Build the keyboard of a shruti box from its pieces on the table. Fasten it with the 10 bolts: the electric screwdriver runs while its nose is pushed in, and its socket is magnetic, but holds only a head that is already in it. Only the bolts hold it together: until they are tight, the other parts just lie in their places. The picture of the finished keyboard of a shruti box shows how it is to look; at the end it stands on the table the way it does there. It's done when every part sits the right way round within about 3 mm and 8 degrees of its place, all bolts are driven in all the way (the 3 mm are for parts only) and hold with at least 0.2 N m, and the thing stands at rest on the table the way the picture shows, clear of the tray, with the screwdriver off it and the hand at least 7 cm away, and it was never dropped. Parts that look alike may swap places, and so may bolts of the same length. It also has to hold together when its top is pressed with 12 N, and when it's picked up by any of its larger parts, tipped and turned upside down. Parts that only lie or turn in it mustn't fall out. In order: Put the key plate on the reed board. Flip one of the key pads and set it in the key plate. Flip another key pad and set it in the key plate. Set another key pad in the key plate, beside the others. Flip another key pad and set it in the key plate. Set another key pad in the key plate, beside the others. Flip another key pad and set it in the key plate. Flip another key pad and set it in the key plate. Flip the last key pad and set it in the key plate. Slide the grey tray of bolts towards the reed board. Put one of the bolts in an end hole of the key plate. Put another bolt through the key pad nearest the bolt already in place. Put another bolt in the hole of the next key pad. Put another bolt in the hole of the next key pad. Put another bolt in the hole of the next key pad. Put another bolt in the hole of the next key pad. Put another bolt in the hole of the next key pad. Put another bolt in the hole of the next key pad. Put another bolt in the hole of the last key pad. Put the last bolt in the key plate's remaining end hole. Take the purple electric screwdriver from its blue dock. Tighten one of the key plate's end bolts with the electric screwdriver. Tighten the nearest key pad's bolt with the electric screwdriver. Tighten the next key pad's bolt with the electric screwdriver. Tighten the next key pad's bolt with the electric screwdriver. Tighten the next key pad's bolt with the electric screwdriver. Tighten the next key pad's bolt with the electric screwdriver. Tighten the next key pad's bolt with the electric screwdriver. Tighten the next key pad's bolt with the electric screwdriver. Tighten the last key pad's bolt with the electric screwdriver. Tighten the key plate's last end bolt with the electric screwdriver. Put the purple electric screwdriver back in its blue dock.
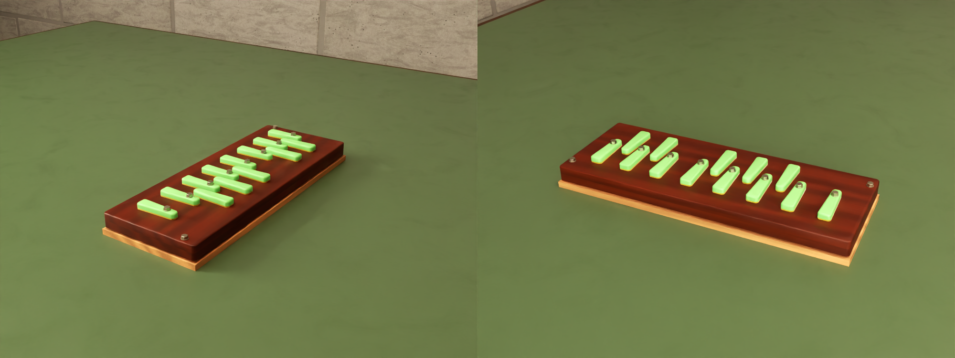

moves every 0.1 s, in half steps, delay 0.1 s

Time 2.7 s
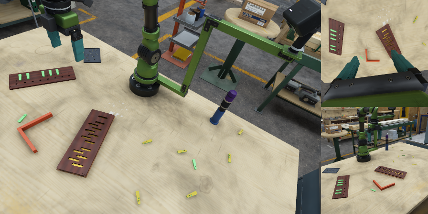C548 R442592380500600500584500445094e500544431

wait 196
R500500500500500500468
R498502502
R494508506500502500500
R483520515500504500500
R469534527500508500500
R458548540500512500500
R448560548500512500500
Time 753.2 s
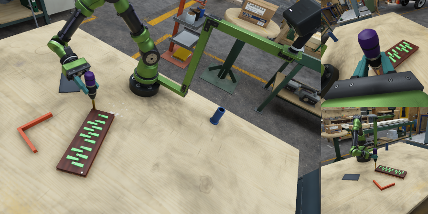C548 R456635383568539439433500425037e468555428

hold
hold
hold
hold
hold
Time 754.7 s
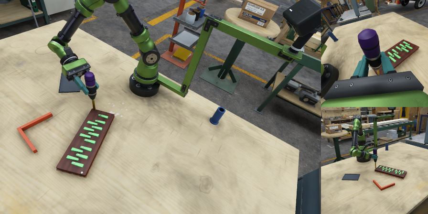C548 R456636383568539439433500425037e468556428

hold
hold
hold
hold
hold
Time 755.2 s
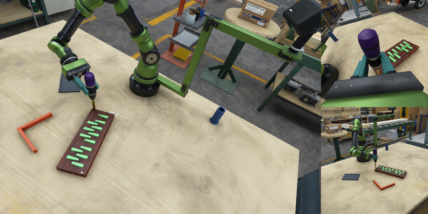C548 R456636383569539439433500425037e468556428

R502506500
hold
R502508500
hold
hold
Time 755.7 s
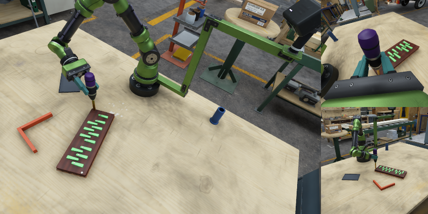C548 R456637383569539439433500425037e467556428

R502508500
hold
R502510500
hold
hold
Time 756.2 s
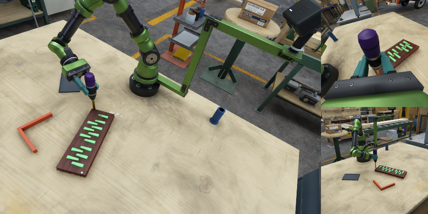C548 R456637383569539439433500425037e467556428

R502508500
hold
hold
R502510500
hold
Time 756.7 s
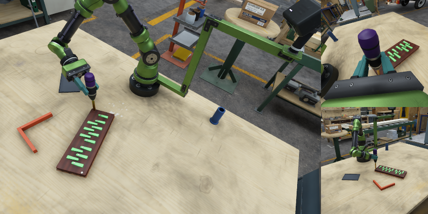C548 R456637383569539439433500425037e467556428

hold
hold
hold
hold
hold
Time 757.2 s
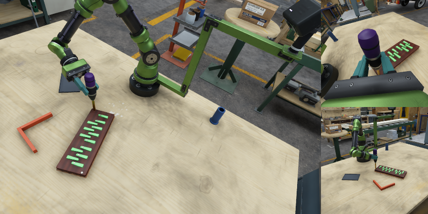C548 R456637383569539439434500425037e467556428

hold
hold
hold
hold
R502510500
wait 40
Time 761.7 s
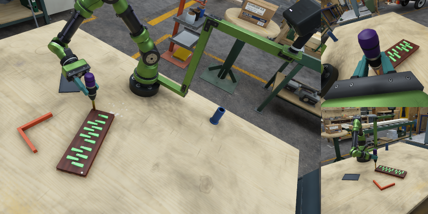C548 R456637383569539439433500425037e467556428

hold
hold
hold
hold
hold
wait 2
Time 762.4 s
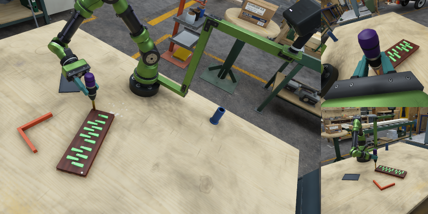C548 R456637383569539439433500425037e467556428

hold
hold
hold
hold
hold
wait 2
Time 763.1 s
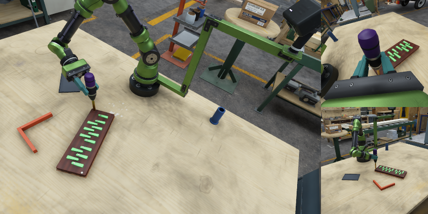C548 R456637383569539439433500425037e467556428

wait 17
R502508500
hold
R502506500
R504502502
R506500504496500504500
R508500508494500506500
R510502510490500508500
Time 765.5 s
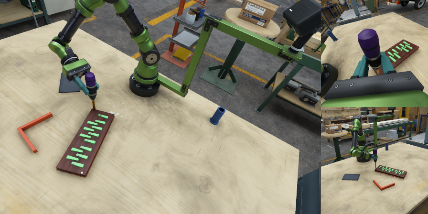C548 R456637383568539438433498426037e468556428

R513504513488500511500
R513504513488500511500
R515504513489500513500
R515504513487500513500
R517506515487500513500
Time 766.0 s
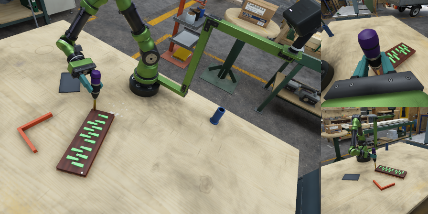C548 R460637387563539433434482427037e471553432

R517506515485498515500
R517508517485498515500
R515508515485500513500
R511506512488500511500
R506500506492498506500
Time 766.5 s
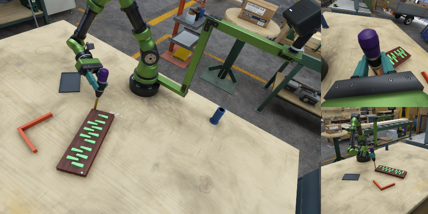C548 R463638391559537428437465431037e473552435

R502494502
R502484498
R502472496
R504460492500498500500
R513448479502494498500
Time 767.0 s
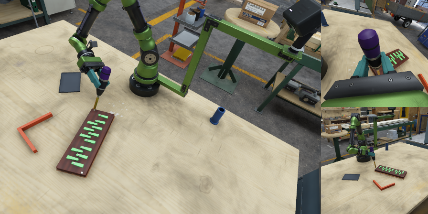C548 R465635392558537427439461431037e476550436

R526442467504488498500
R538436452504484498500
R545436442504480498500
R551442442506478498500
R559450443508478496500
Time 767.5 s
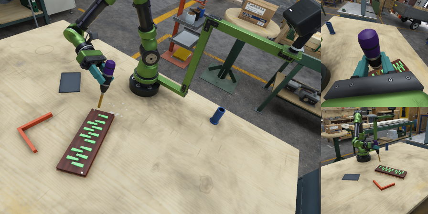C548 R474618379568539439449465421037e492545434

R567458443508476496500
R573466443506476498500
R578478446506476498500
R582490450508476498500
R586498456508476498500
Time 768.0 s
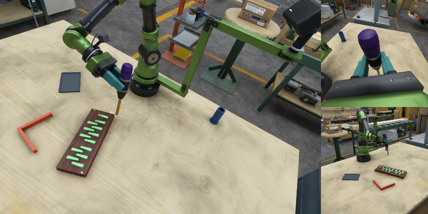C548 R494609364581542459468473409037e497544430

R590500464506476498500
R595502472506476498500
R599504481508476498500
R600504493508476500500
R600502503506476500500
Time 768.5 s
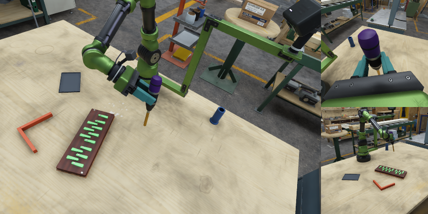C548 R518610356588543481488480403037e498545426

R599500515506478498500
R597498526508478498500
R596498534508476500500
R594500540506476500500
R592502546506476500500
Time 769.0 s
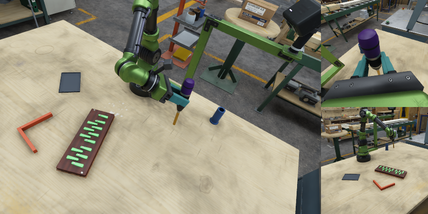C548 R548610362590543507513488402037e503544424

R588506550506476500500
R587506554508476500500
R587508554508476500500
R586508552506478500500
R588506550506480498500
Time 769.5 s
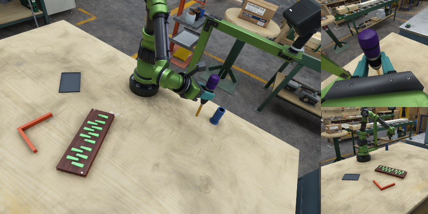C548 R571612375586542528534494406037e506545422

R590502546506480500500
R590500540504482500500
R590500536504484500500
R582504532504484500500
R561510523504488500500
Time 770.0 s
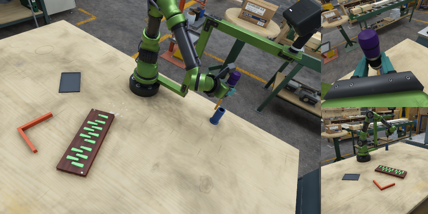C548 R598613389578541547552499415037e511549410

R537512512502494498500
R516510503
hold
hold
hold
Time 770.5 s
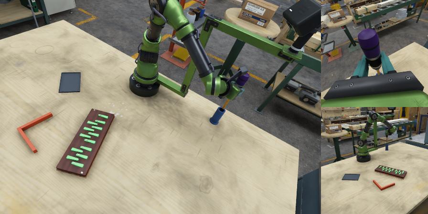C548 R605616392576540551556499417037e513551405

hold
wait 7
R500500500502500500500
R500502500
R500508500
R500522500
